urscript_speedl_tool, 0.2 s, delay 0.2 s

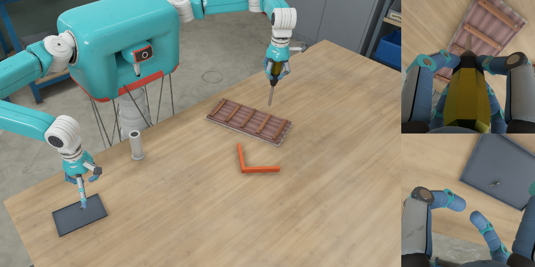R -349 816 666, 6 100 4, -98 6 -21, 12, tips 0 -13 111, 96 0 109, 0 13 111, -96 0 108. L 269 690 1062, 0 100 0, 72 0 -70, 26, tips 0 21 120, 21 0 121, 0 -19 120, -19 0 120. Base. Camera 903, 0 68 73, 100 0 0

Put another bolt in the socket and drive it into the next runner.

speedl(in_tool([0.023, 0.039, 0.096, -0.06, 0.00, 0.21]), a=5) # right
rq_move(231) # right
set_thumb([0.000, 0.000, 0.000]) # right
set_index([0.000, 0.000, 0.000]) # right
set_middle([0.000, 0.000, 0.000]) # right
set_ring([0.000, 0.000, 0.000]) # right
speedl(in_tool([-0.001, 0.001, 0.033, 0.00, 0.00, 0.00]), a=5) # left
rq_move(232) # left
set_thumb([0.000, 0.000, 0.000]) # left
set_index([0.000, 0.000, -0.005]) # left
set_middle([0.000, 0.000, 0.000]) # left
set_ring([0.000, 0.000, 0.000]) # left
set_base([0.000, 0.000, 0.00])
